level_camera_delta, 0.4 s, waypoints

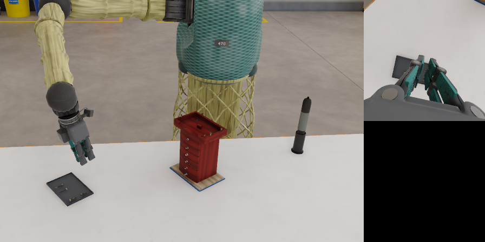R -294 723 1056, 16 98 15, 66 0 -75, 13. Base. Camera 854, 1 49 87, 100 -3 0

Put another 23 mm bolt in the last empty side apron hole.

R446597496483498518500 B500500500
